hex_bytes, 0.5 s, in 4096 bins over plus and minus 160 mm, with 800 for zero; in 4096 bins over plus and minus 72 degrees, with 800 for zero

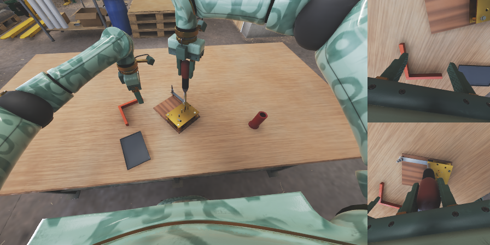R 7 302 423, -1 100 0, 91 1 -42, 35. L -199 397 406, 0 100 0, 29 -1 -96, 80. Base. Camera 513, 0 84 54, 100 0 0

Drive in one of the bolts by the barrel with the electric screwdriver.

80180185B800800800C4D800800800800800800461800800800
